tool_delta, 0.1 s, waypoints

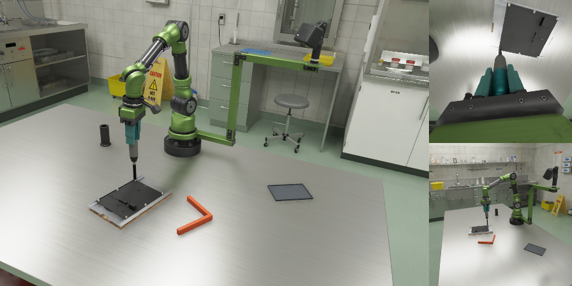R -247 507 1021, -5 100 2, -22 1 -98, 31. Camera 703, 3 44 90, 100 -7 0

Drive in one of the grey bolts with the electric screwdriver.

R500500501500500500469
